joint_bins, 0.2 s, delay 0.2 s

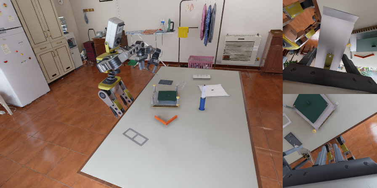R joints 114 31 -87 103 -66 100 -85, 381 -92 316, 0 0 -100, -33 -94 0, 24. L joints 76 48 -69 107 -65 80 127, 383 90 211, -22 -58 -79, 94 -35 -1, 82. Torso joints 364. Base. Camera 960 -1332 873, -38 77 -52, 92 39 -9

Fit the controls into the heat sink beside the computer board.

128 128 128 128 128 128 128 55 120 119 127 120 145 110 165 161 128 128 128 128
